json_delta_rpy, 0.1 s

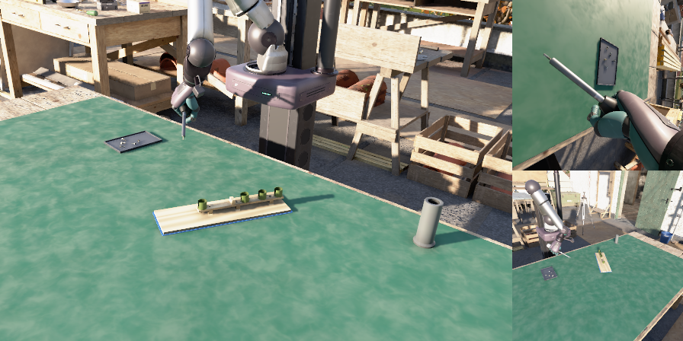R 297 -78 79, -57 1 -82, 54 -75 -38, 0, tips 35 64 103, 21 38 68, 5 37 68, -9 32 64, -22 31 61. Base. Camera 1290 919 604, -71 -54 -44, -62 78 5

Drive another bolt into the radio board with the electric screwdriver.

{"arm": {"position": {"x": 8.3, "y": 3.0, "z": 3.2}, "rotation": {"roll": -2.1, "pitch": -0.9, "yaw": 3.4}}}
